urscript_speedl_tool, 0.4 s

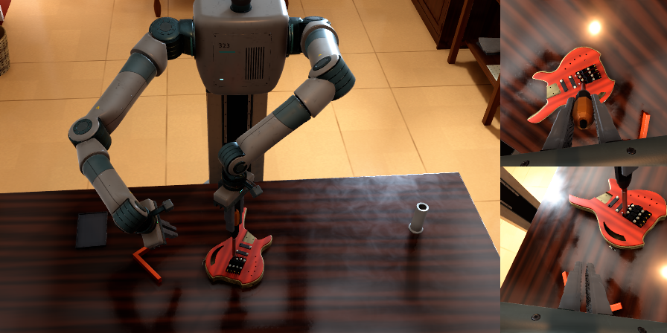R -197 1395 1176, 32 81 49, 30 40 -87, 8. L -13 1356 1181, 1 100 0, -58 0 -81, 27. Base. Camera 1547, 2 69 72, 100 -3 0

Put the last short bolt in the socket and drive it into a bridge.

speedl(in_tool([0.000, 0.000, 0.000, 0.00, 0.00, 0.00]), a=5) # right
rq_move(237) # right
speedl(in_tool([-0.002, 0.003, 0.009, 0.00, 0.00, 0.00]), a=5) # left
rq_move(255) # left
set_base([0.000, 0.000, 0.000])
